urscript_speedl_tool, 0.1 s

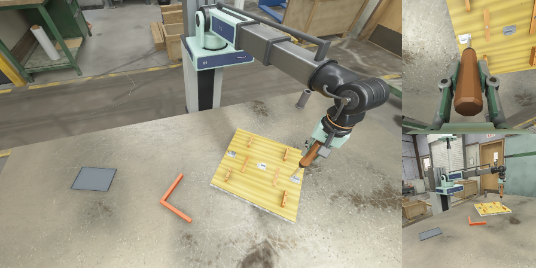R 345 484 314, 0 100 0, -82 0 58, 27. Base. Camera 670, -1 77 64, 100 1 0

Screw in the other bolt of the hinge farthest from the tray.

speedl(in_tool([-0.001, 0.003, -0.004, 0.00, 0.00, 0.00]), a=5)
rq_move(230)
set_base([0.000, 0.000, 0.00])
